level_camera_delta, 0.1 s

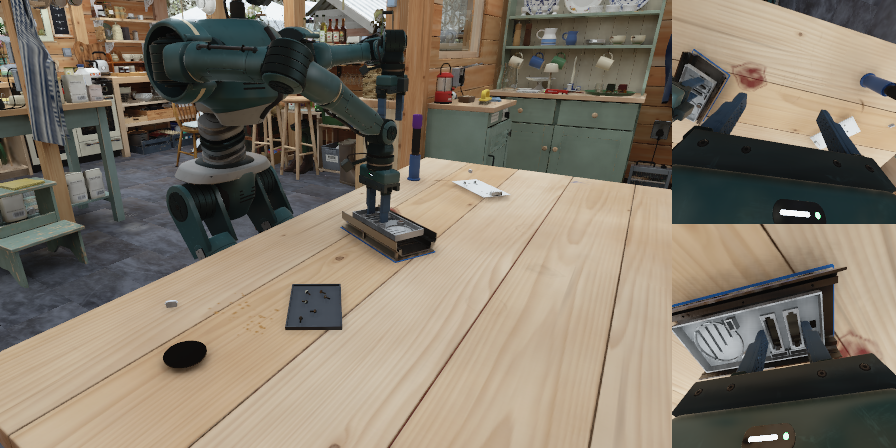R 105 385 1064, -1 100 -1, -49 0 87, 46. L 160 183 1328, 0 100 0, 55 0 83, 98. Base. Camera 436, 0 36 93, 100 0 0

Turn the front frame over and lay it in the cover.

R500505500500500500490 L500500500
